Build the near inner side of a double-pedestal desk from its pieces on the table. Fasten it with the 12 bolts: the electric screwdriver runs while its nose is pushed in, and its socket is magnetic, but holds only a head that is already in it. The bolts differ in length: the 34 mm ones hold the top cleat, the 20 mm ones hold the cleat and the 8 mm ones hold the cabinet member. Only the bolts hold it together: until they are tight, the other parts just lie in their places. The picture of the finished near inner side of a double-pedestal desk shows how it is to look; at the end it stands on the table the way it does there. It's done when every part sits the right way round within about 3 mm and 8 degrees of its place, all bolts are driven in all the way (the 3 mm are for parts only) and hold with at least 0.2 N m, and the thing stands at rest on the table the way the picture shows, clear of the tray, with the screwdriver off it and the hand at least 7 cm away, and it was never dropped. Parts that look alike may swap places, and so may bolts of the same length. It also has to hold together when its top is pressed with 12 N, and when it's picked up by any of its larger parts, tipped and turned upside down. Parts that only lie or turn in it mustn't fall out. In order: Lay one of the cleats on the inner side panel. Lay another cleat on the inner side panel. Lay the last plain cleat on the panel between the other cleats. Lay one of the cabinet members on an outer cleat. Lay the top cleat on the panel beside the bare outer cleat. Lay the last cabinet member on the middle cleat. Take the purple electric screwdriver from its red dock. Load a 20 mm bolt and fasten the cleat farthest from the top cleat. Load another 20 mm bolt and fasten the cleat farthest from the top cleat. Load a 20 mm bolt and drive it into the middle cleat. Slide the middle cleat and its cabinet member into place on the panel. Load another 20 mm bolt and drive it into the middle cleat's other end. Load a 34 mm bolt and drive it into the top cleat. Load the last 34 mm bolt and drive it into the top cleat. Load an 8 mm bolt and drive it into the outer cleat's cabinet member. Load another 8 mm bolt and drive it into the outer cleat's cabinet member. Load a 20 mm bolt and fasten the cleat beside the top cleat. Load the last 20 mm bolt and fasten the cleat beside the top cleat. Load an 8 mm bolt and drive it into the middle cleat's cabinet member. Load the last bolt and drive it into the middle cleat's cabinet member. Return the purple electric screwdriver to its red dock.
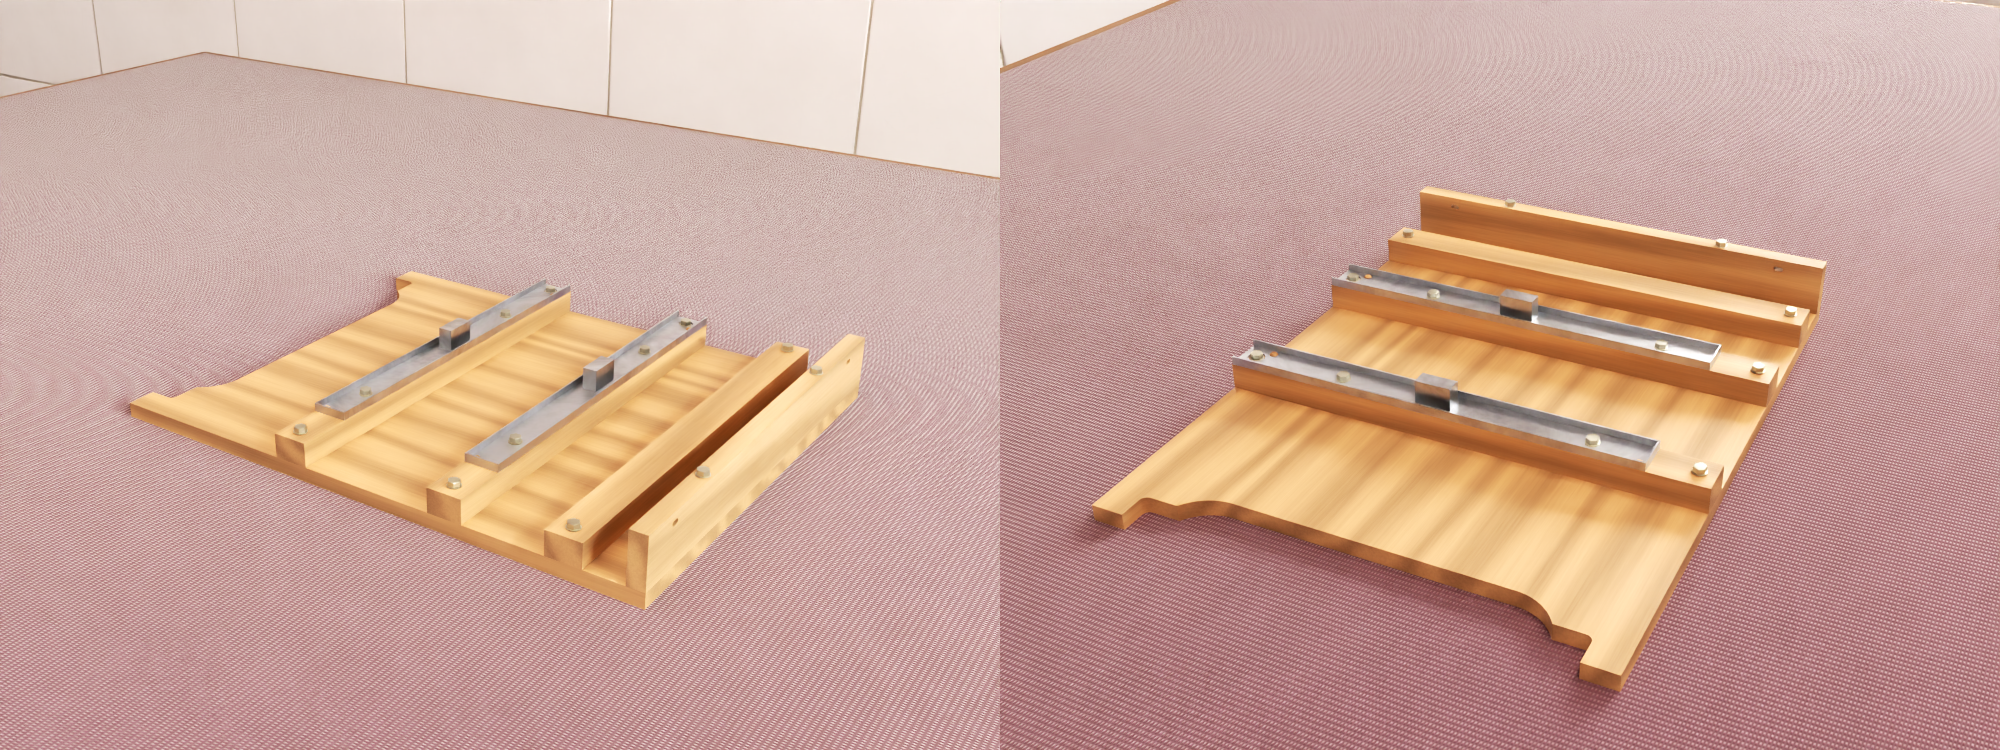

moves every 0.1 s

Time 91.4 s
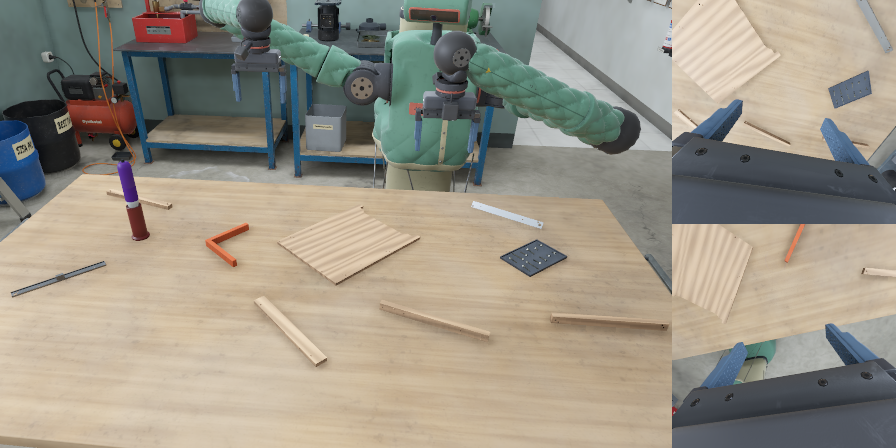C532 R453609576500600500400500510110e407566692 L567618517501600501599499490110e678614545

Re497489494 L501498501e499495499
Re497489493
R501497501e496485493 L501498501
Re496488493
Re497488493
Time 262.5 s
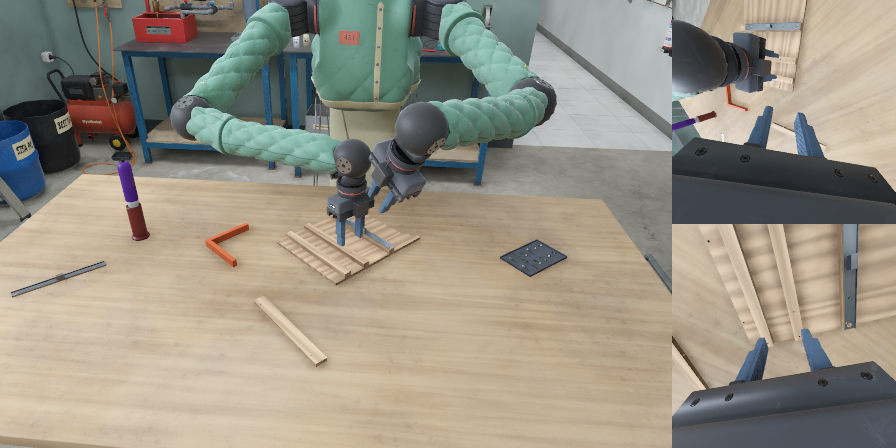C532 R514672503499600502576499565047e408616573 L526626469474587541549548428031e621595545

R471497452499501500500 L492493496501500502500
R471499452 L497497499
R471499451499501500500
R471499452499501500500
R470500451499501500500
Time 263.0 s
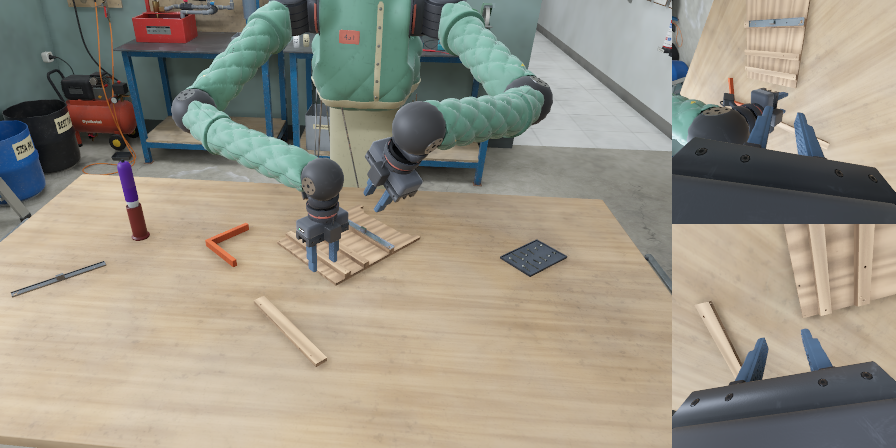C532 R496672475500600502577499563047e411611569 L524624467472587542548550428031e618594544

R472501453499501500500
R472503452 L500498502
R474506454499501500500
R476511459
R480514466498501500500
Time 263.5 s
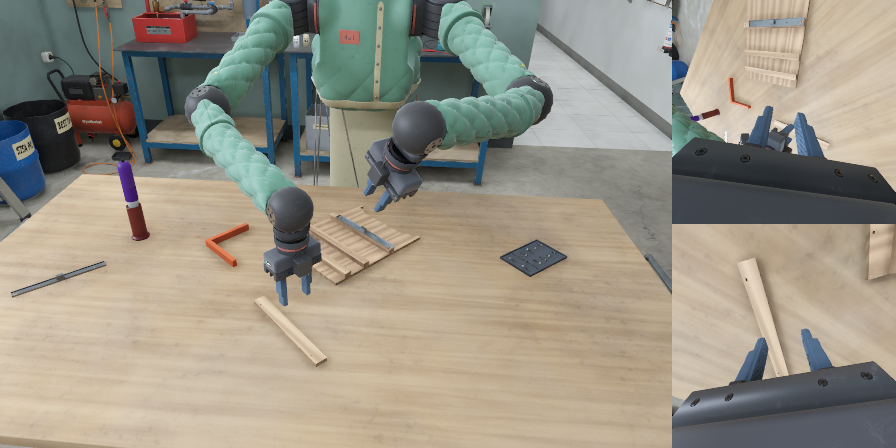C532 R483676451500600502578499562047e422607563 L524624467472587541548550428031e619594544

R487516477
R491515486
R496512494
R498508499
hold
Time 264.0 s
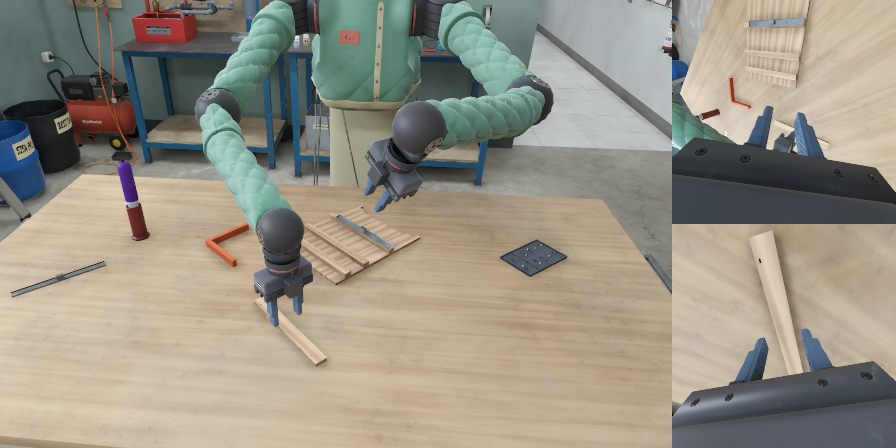C532 R479683445500600501579500562047e429608561 L524624468472587541548550428031e619594544

R500500502
hold
hold
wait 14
R500499501500500500496
R500502501
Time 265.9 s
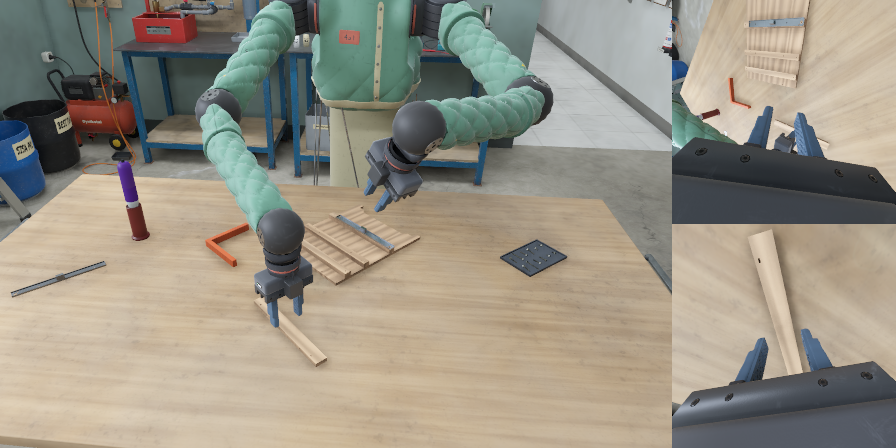C532 R479684445500600500579500562044e429608561 L524624468472587541548550428031e619594544

R500506501
R500510501
R501511501501500499500
R501511502
R501508502
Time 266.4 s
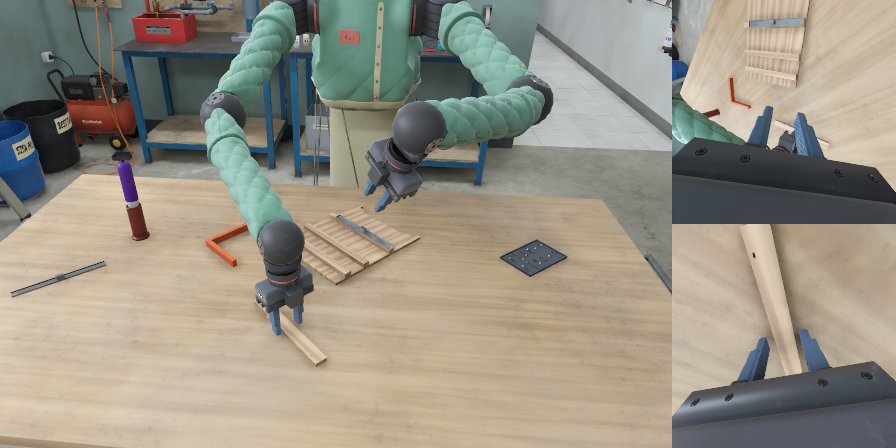C532 R480689445501600501579499562043e432610561 L524624468472587541548550428031e619594544

R500505502
hold
R499499502
R499498501499500500460
R499498501500500500460
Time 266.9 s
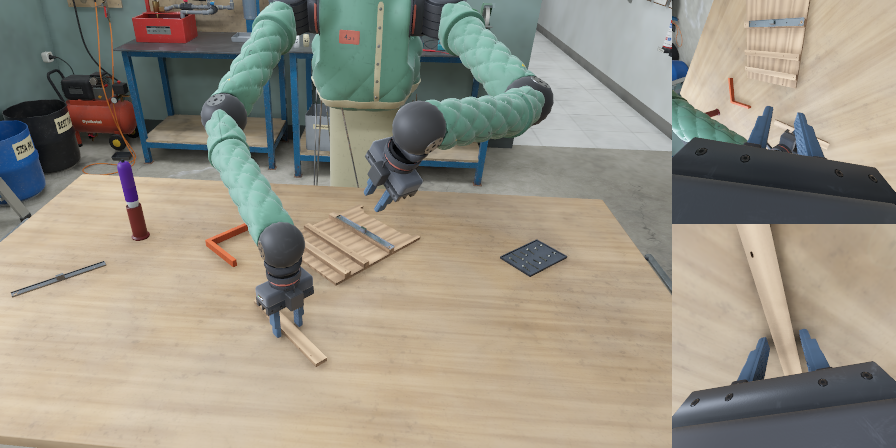C532 R480691445501600501579499562043e432611561 L524624468472587541548550428031e619594544

R499498501500500500460
R500498502500500500473
hold
hold
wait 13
R500496501 L499500503
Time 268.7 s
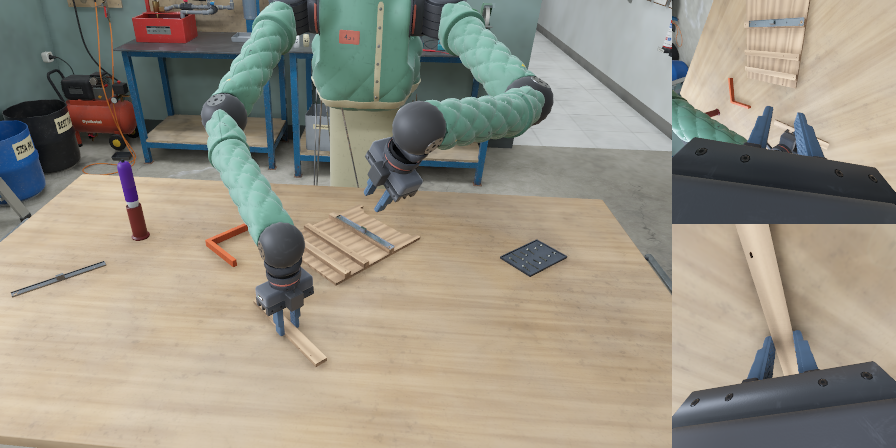C532 R480691445501600501579499562026e432611561 L524624468472587541548550428031e619594544

R500494501 L498504505
R500489502499499500500 L496510507
R500484502498498499500 L495517510
R501477503496494498500 L493521513
R505469505492488496500 L492525514
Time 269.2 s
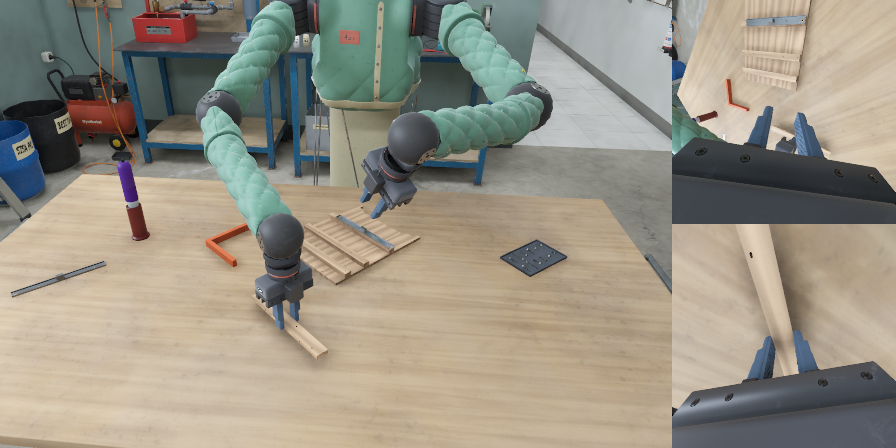C532 R480685445502600498576500565026e427609562 L522631471472587541548550428031e620599545

R509464508487481495500 L491524513e491513501
R513462513482474494500 L493518511
R518463518477468494500 L495513508
R523466523473465495500 L497508506
R528472528470464497500e463516528 L498504504
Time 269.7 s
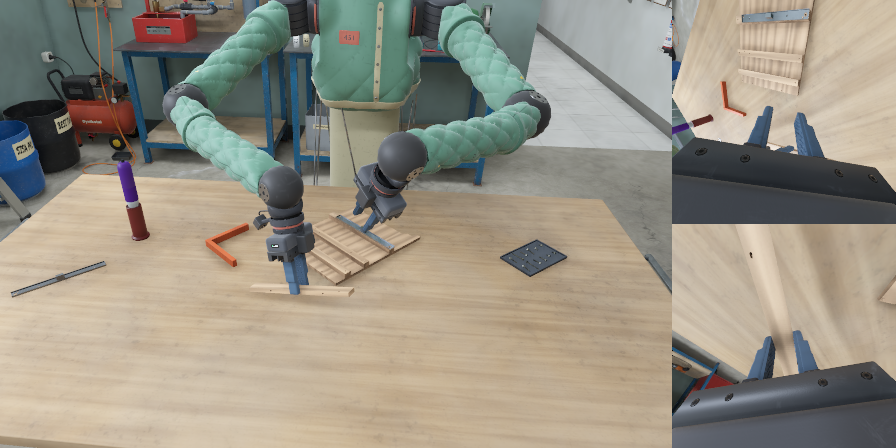C532 R488667452518593469539523589026e403608573 L519641476472587541548550428031e621604547

R531477532468465500500
R532480534466467502500
R533481535464469505500
R530481533466473506500
R527481529470478506500
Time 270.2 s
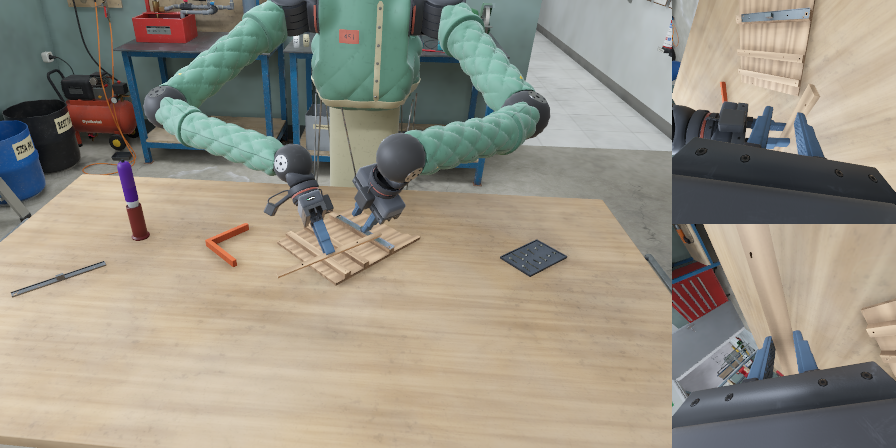C532 R504657469540566437487573567026e386615588 L518641476472587541548550428031e620604547

R519484522476484505500
R513488515483490504500
R508492509490494503500
R505495504495497501500
hold
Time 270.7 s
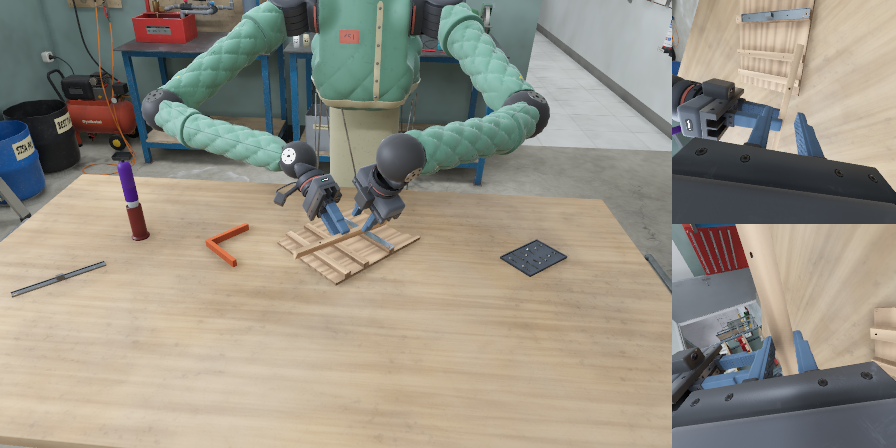C532 R509652475548551429472586542026e382618592 L518641476472587541548550428031e620604547

hold
hold
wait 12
L500500502
L499503504
L497509506499500500500
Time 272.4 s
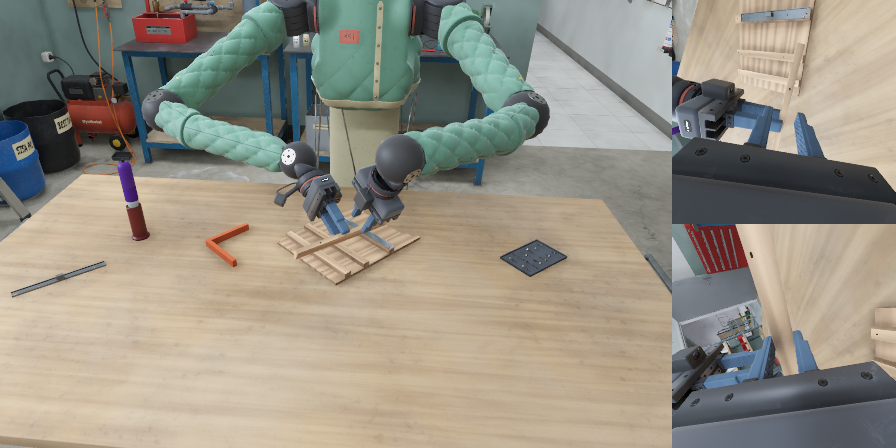C532 R509652475549550429472587541026e382619593 L518643477472587541548550428031e620605547

L496513507499499499500
L496514508499499499500
L496512508
L497509506
L498505504
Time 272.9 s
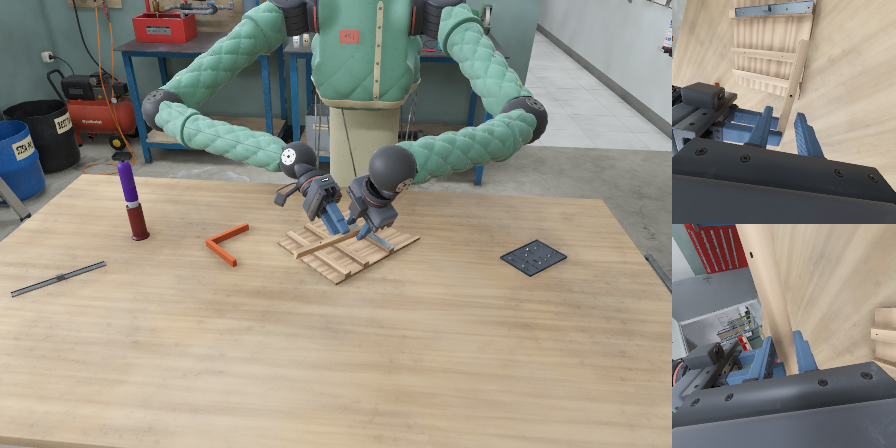C532 R509652475549550429472587541026e382619593 L515650480473587540549548428031e621609548

hold
hold
L501499501500500500469
hold
hold
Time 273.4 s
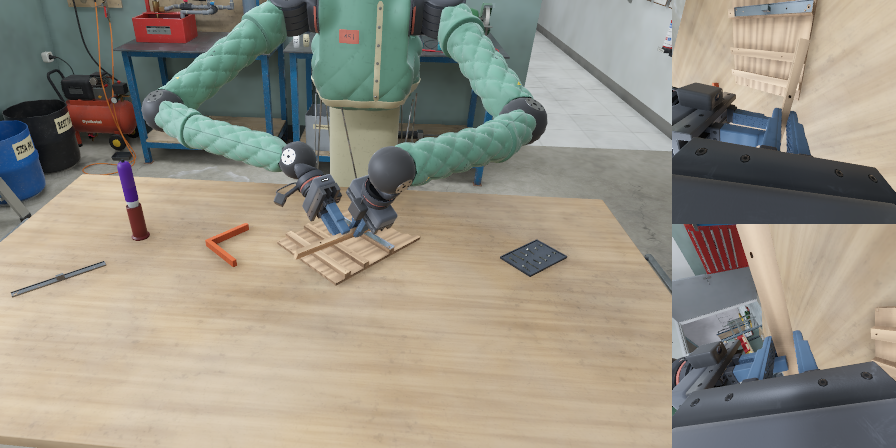C532 R509652476549550429472587541026e382619593 L515650480473587540550548428008e620609549

hold
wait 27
R501498501500500500516
hold
hold
R501499501
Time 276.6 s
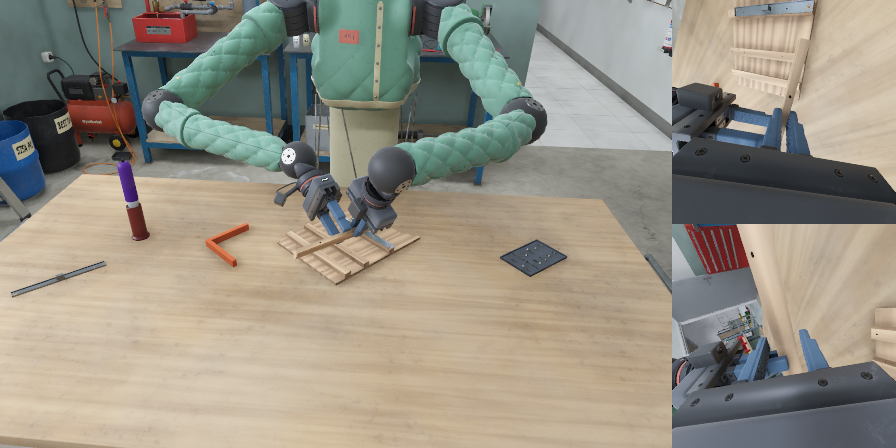C532 R509652475549550429472587541042e382619593 L515650480473587540550548428008e620609548

hold
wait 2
R499497503
R497495506
R493492510 L501497501
R489491513501500501486 L501496500
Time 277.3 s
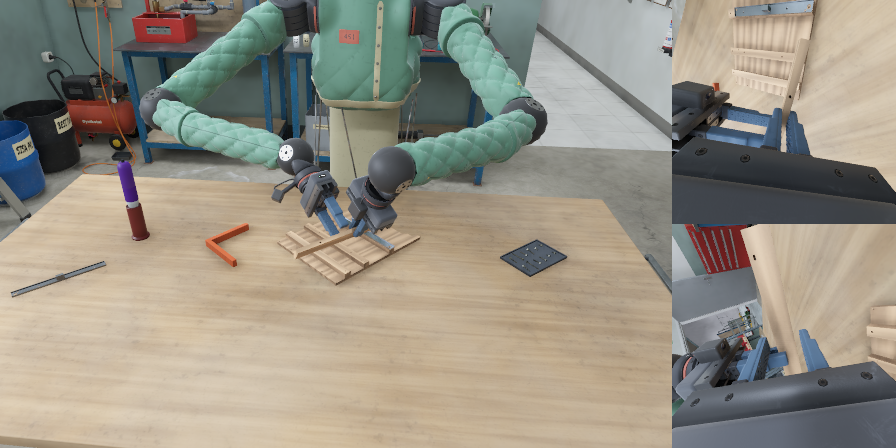C532 R508650477549550429472587541042e380618594 L515650480473587540550548428008e620609548

R481491515502500502500 L502495499
R474493515503500502500e481482509 L502494499
R463498512504500503500 L502494499
R457502507506500504500 L501495500
R452507505507499505500 L501497501499501501500
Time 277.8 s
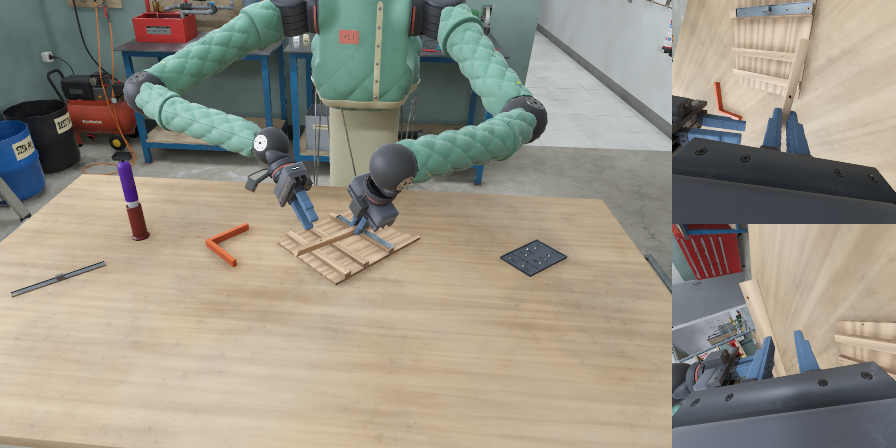C532 R489649484546558433467581548028e369609601 L516648479473587540549548428008e620608548

R447508503508499506500e480470512 L500500502498502501500
R444510503509500506500 L496504505495507501500
R445509502509500506500 L491507509492514502500
R444510502509499507500 L485514515487524503500
R444509502508499507500e489482509 L480519519483532504500
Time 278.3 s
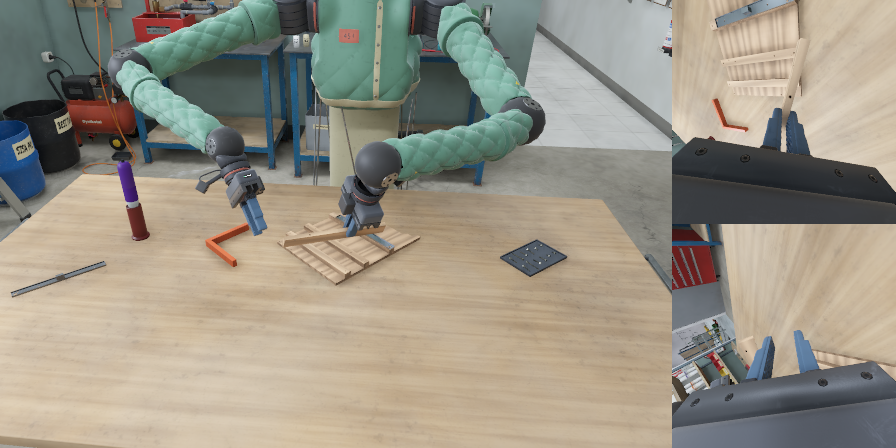C532 R460655484539572443458569559028e357595611 L511653483479592533526538411008e620609548

R445508502508500506500 L476523522481538503500
R445508502509500506500 L474525523480542502500e484503497
R446508503509499506500 L473525524481544501500
R445508502508499506500 L473526524482545499500
R446508502508500506500 L476525521485540498500
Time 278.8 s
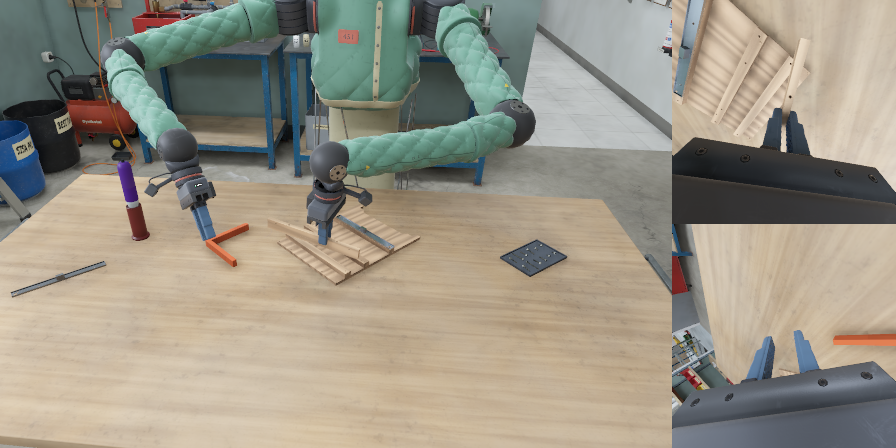C532 R433660485533582454452557567028e351589618 L498666494493599513459509409008e614611547

R446509502509500507500e499495500 L479524518488534497500e479501496
R445509503509500507500 L484523514491527497500
R446507503508500506500 L491521509494517498500
R444507503508500506500 L496519506497510499500
R445507503508500507500 L499515503
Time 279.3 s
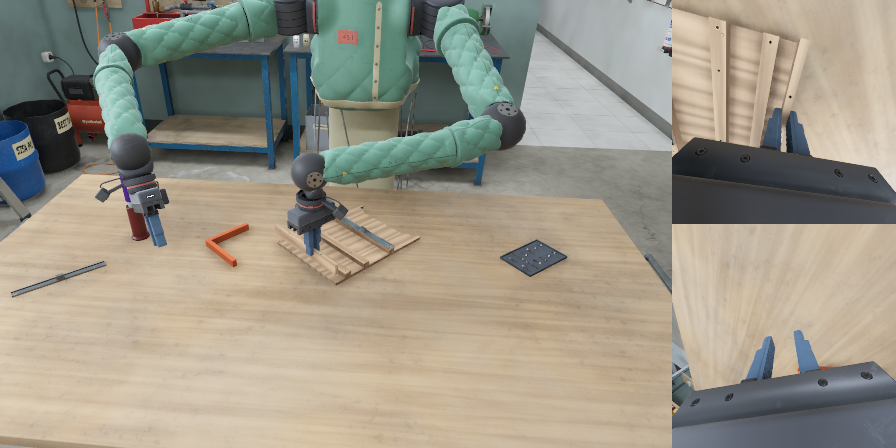C532 R400666486522592468446539575028e349586622 L490679500501600499425500434008e608612547

R445507503509500507500e505499490 L501511501
R446508503509500506500 L502507501
R445508503508499506500 L502503501
R445508503508499506500
R445507503508500507500
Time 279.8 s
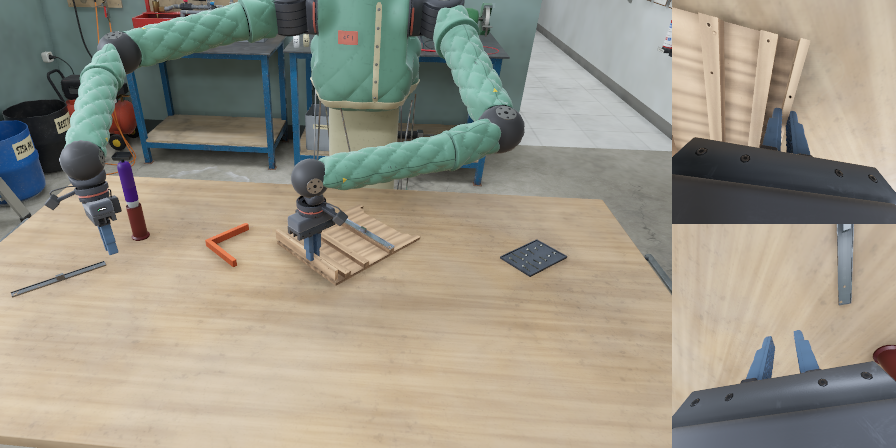C532 R371671488513598483442521579028e349585621 L490683500501600499425500434008e608614547

R444506503509500507500e514502478
R444506503509500507500
R447507502508500506500
R454510503507499506500
R462511503505500505500
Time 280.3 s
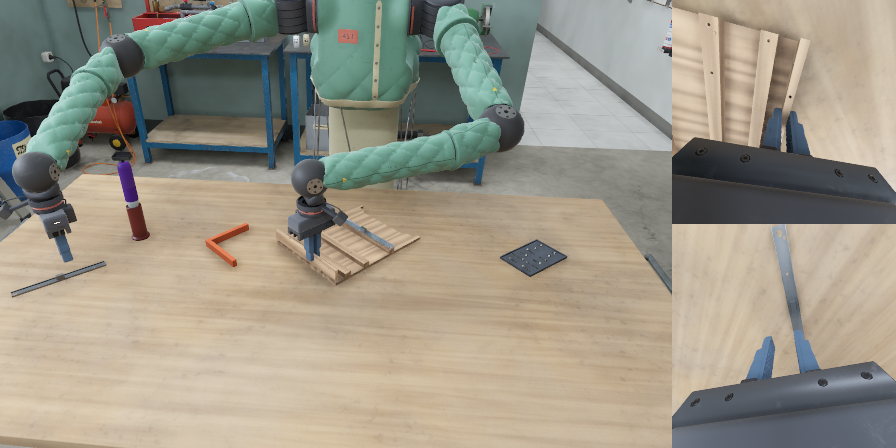C532 R343676489503600498440503580028e353586614 L490683500501600500425500434008e608614548

R472512502504500504500
R483512502
R493509501501500502500
R498506502
R501503501
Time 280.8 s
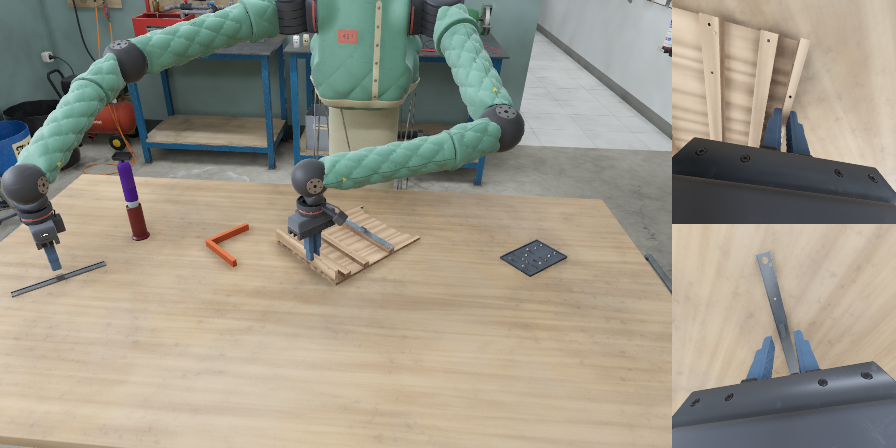C532 R336682489500600501440499580028e357588609 L490683500500600500425500434008e608613548

hold
R501498501
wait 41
L501499501
L501501501
L501502501
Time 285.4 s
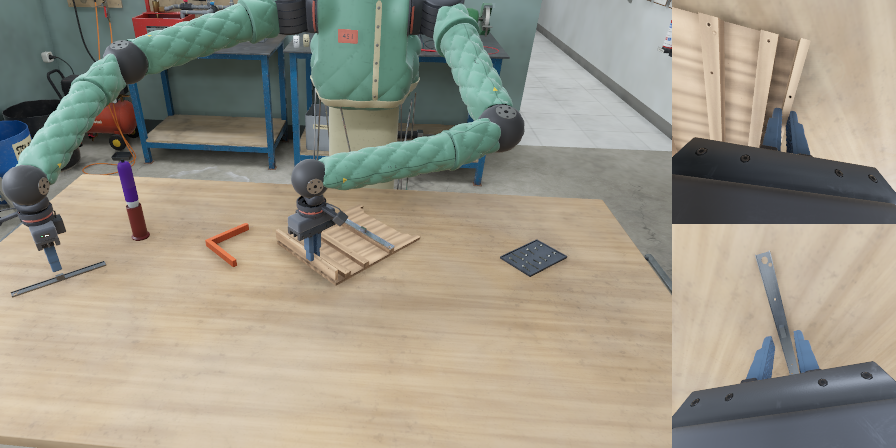C532 R336682489500600501440499580028e357589609 L490683500501600500425500434008e608614548

L501501501
L501500501
hold
hold
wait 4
L501499501
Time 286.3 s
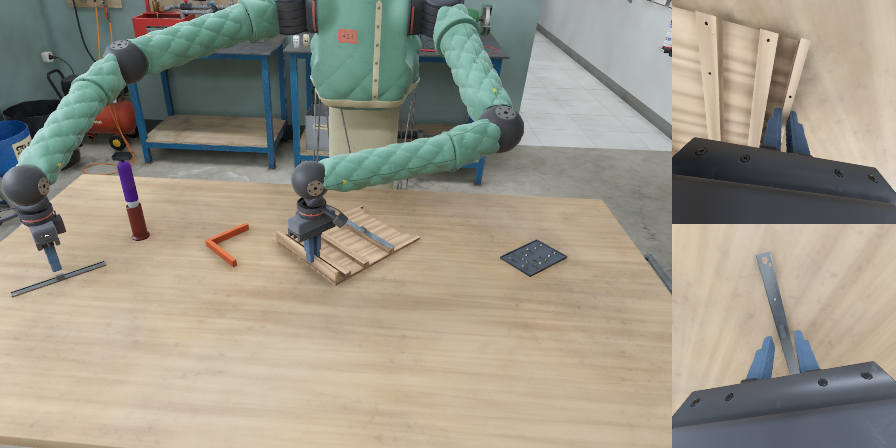C532 R336682489500600501441499580028e357589609 L490684500500600500425500434008e608614548

L502501501
L502503501
L502502501
hold
hold
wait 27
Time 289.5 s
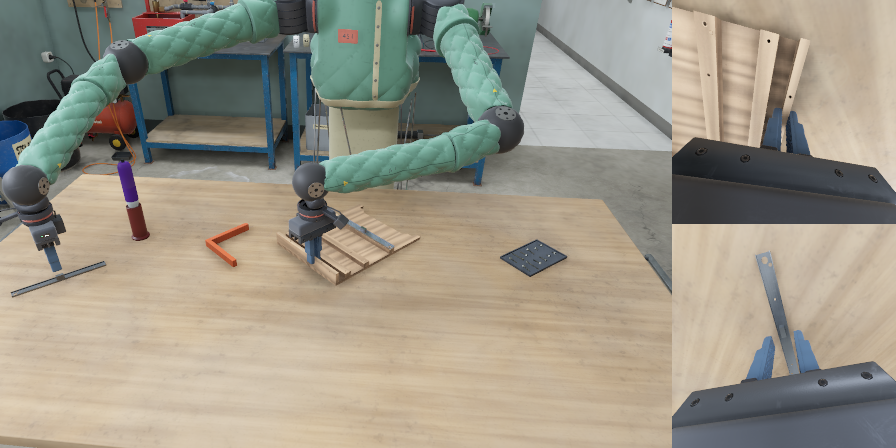C532 R336682489500600501440499580028e357589609 L491685500500600499425500434008e608615548

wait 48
R501499501500500500496 L501500501500500501515
R501501501 L501500501500500501509
R502505501 L501500501500500500500
R502509501
R502512500
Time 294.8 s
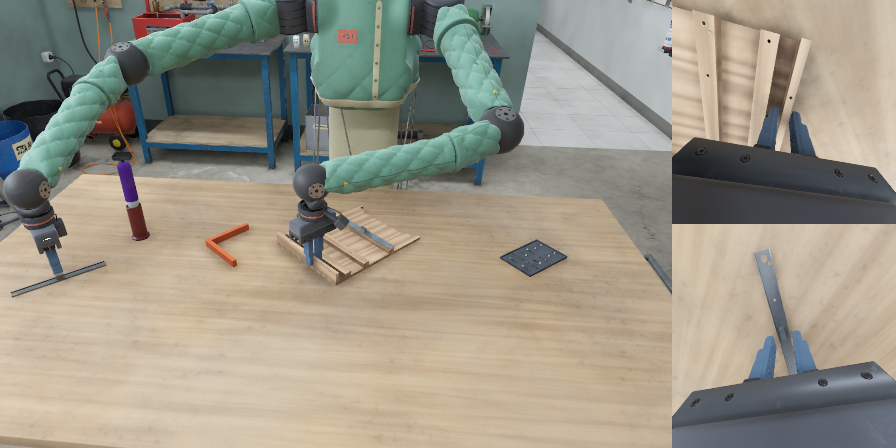C532 R336685489500600501440499580024e358590609 L491686500500600499425500434017e608615548

R501511500
R502508501 L501496501
R501504502 L501493501
R501501501 L501487501
R501499501 L500480501
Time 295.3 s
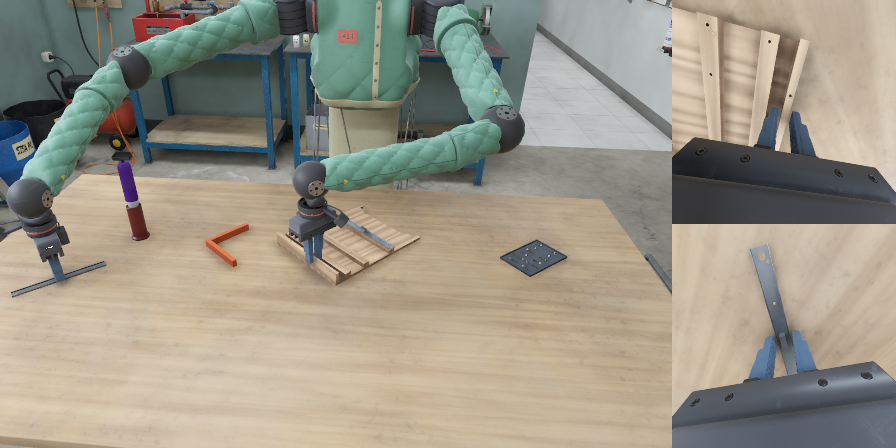C532 R336690489500600501440499580024e359593607 L491684500500600499425500434017e609614548

R501498501500499500476 L501477501
L501480501
L501487501
L501493501
hold
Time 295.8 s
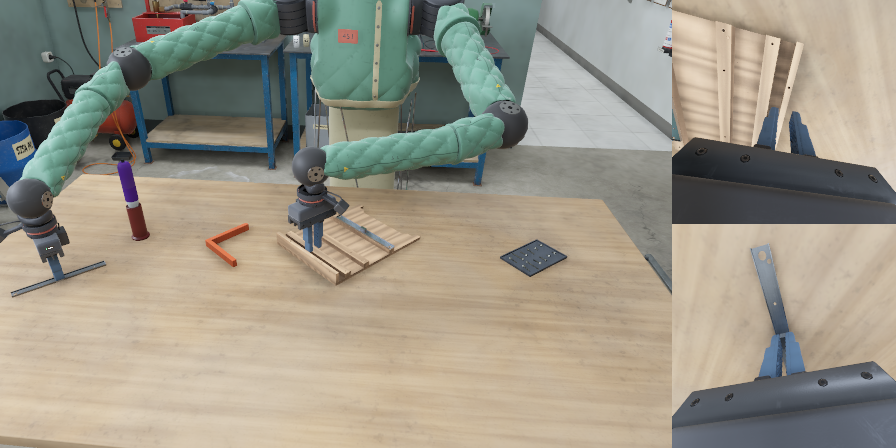C532 R336690489500600501440499580007e359593607 L491675500500600499425500434017e609611547

hold
hold
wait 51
R502496501 L503498502
R502493501 L508497502
R502488502 L517496502500500500494
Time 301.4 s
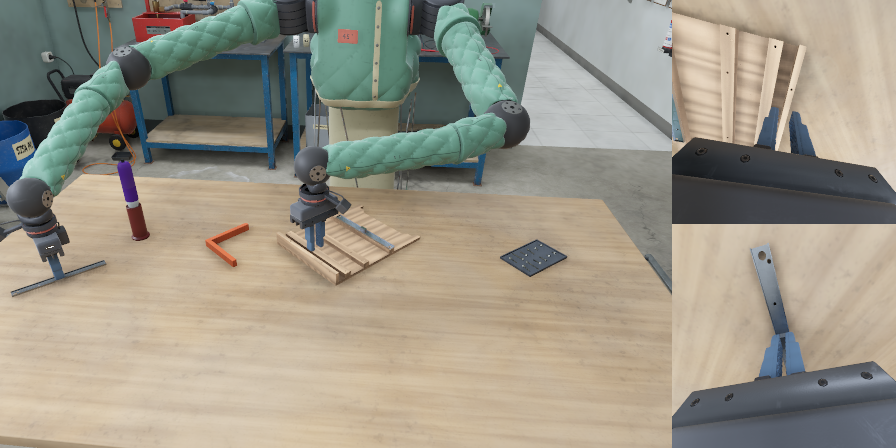C532 R336689489500600501440499580007e359592607 L493675501500600499425500434017e611611547

R504482502 L527494503500501500500
R511477503500497500500 L537492505e527496504
R521475504500494500500e500492497 L545491506500502500500
R529473507500491500500 L552491506500502500500
R539473508500489500500 L554493507500502500500
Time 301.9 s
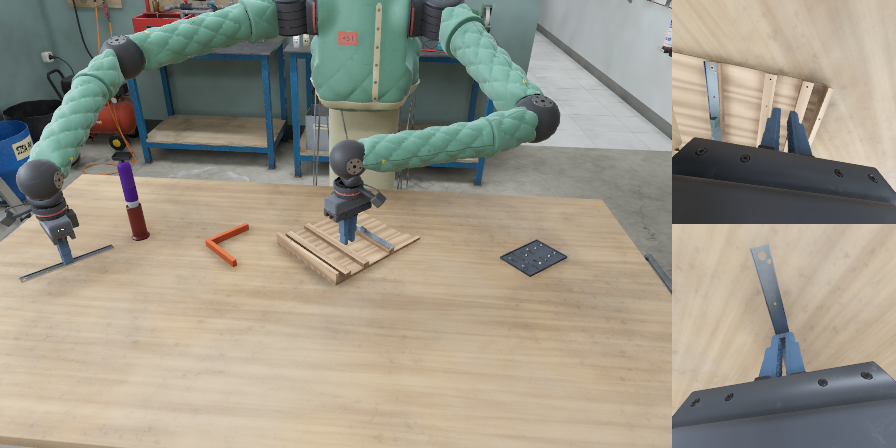C532 R344679490499600501434499575007e354586612 L512672503500600499423500436011e630608551

R547476510500487499500 L555494507500502500500e541493515
R552480510500485499500 L554497508500503500500
R555483510500484499500 L556498507500503500500
R557488511500484500500 L555501507
R557491511501484499500 L555499506501502500500
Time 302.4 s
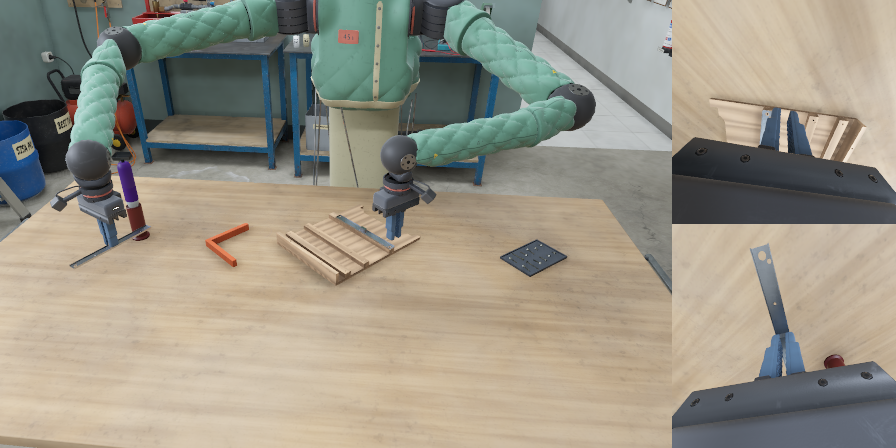C532 R373670496499600500415499553007e351581617 L543671506500600499420499439011e655605562

R556494511501484499500 L555499507501502500500
R558497511500484499500 L557498507500502500500e537491524
R557498511500485500500 L554498508500503500500
R557498511500484500500 L554498507
R558498512500484500500 L555499507500502500500
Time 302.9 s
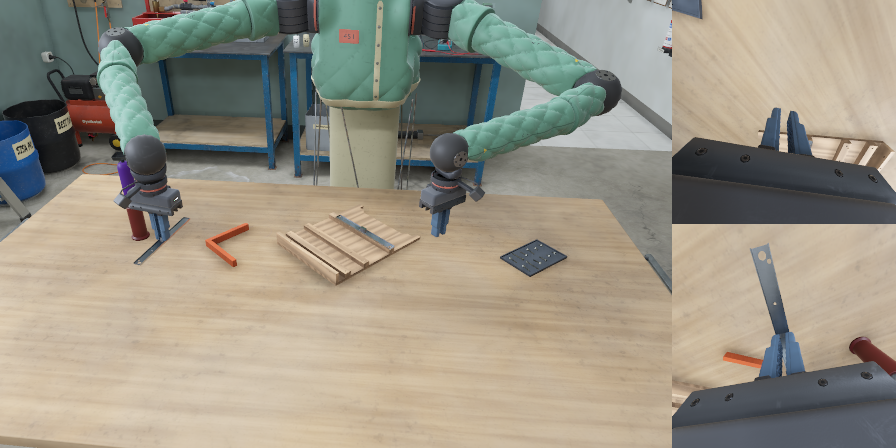C532 R402669501499600500403499526007e353582614 L571671510499600499418499443011e676600576

R558498512500485499500e514503480 L555499507500502500500
R558497511500485499500 L555500507500503499500
R558497511500484500500 L555501507
R556499511501484500500 L554505508500502500500
R557499511501484500500 L555507508500502500500
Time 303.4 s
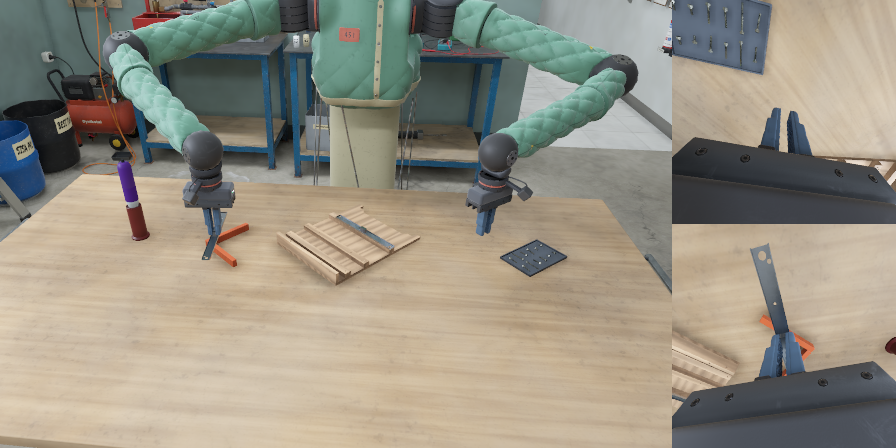C532 R430669506500600501400500500007e358583606 L597672513500600499416499446011e694594594

R557499511500485500500e521504472 L552510508500503500500
R558500512500484499500 L550513507e517494522
R558499511500484499500 L545516507500502500500
R556498511500485499500 L537515504500502500500
R556501513500485500500 L527519505
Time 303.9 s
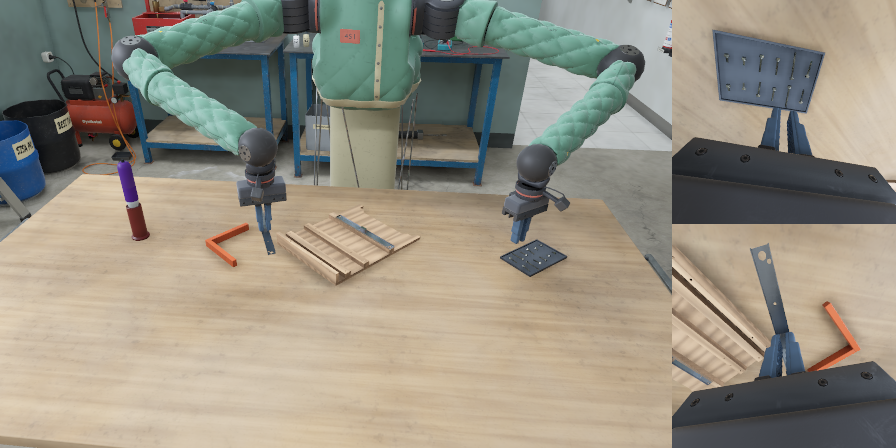C532 R460669511500600501404500473007e368584593 L622680516499600499414499450011e704591607

R556500512500484500500 L518516504
R554501512500484500500 L508512502
R556503512500484499500 L503509502
R556504512500485499500 L500505502
R552505511500486499500 L499502502
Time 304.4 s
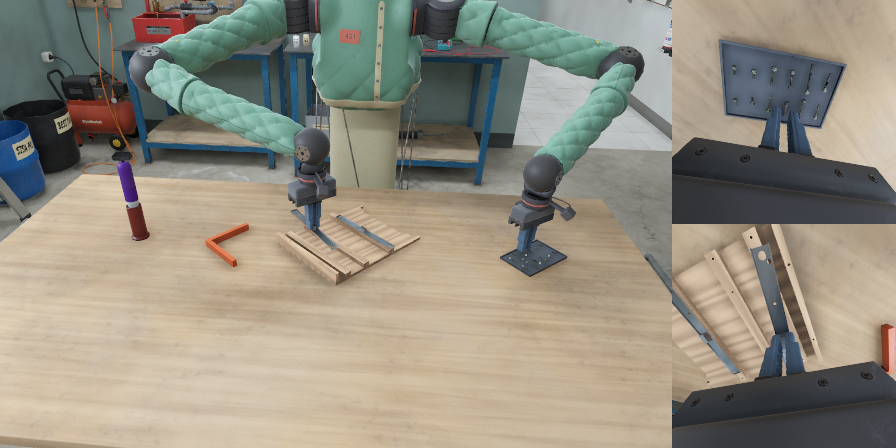C532 R492671517500600501417500444007e384587580 L627687517499600500414499450011e705592610

R543508510500488500500
R532511508500490500500
R523515506499493499500e523509486
R513516503499496499500
R505515502
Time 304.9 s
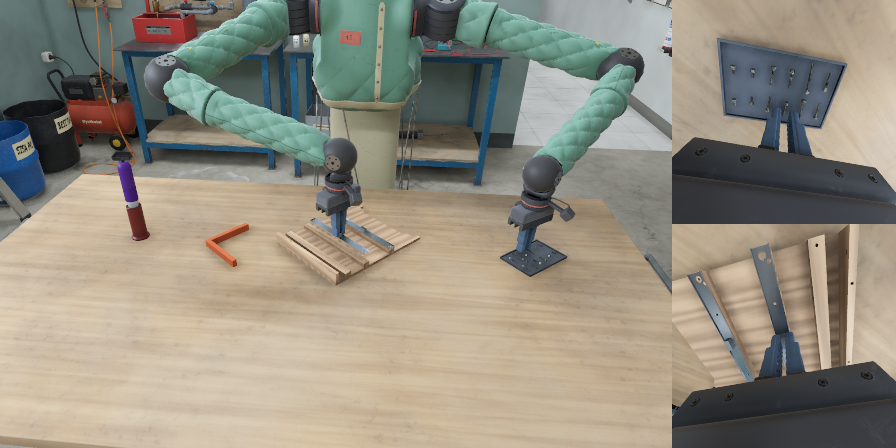C532 R506679519500600500425500433007e395591572 L627687517499600500414499450011e705593610

R501511502
R499508502500500500500
R499504501
hold
R499499501
hold
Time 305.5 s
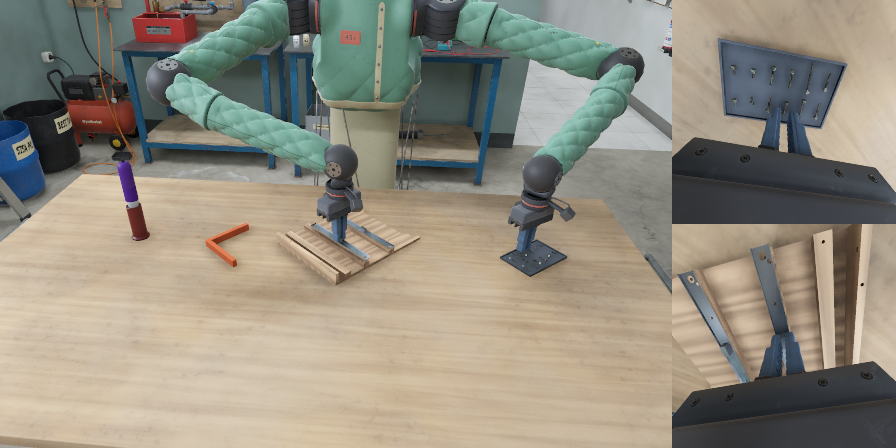C532 R506683520500600501425500433007e396593572 L627687517499600500414499450011e705593610

hold
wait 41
R499499501
R499501501
R499502500
R499502500
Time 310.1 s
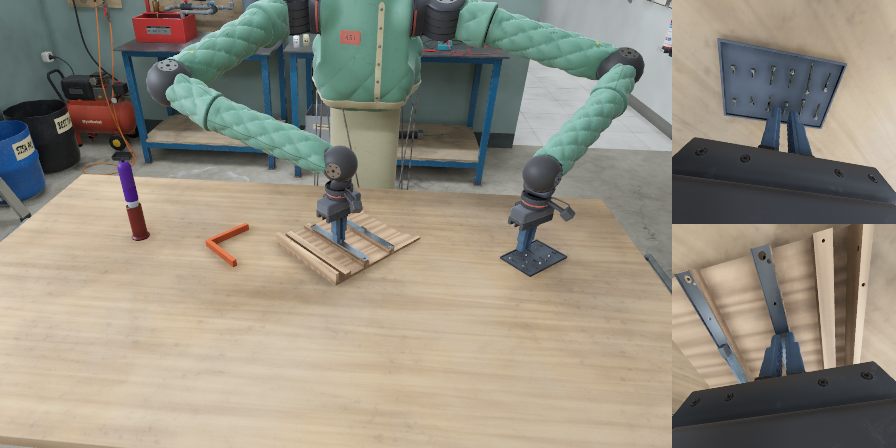C532 R506683520500600501425500433007e396594572 L627687517499600500414499450011e705593610

R499501501500500501500
hold
hold
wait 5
R499500501
R498503501
